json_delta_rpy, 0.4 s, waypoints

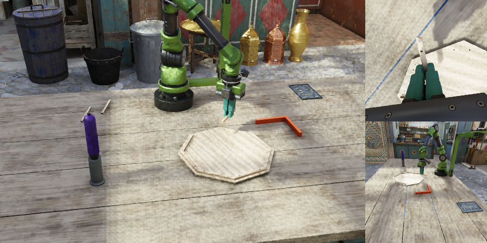R 268 168 843, 0 0 -100, 63 78 0, 8. Camera 1481 -205 1527, -86 14 -50, 16 99 1

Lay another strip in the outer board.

{"arm": {"position": {"x": 1.9, "y": -55.5, "z": -12.6}, "rotation": {"roll": 0.0, "pitch": 0.1, "yaw": -22.0}, "grip": 0.00}}
